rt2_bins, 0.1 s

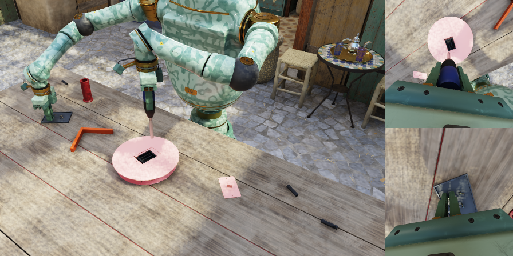R 508 -480 17, 0 0 -100, -87 -49 0, 6. L 462 51 262, 1 0 -100, -71 -70 -1, 37. Base. Camera 1134 675 836, -67 -45 -60, -57 82 1

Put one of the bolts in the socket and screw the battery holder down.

0 128 128 128 128 128 128 254 128 128 128 128 128 128 192 128 128 128
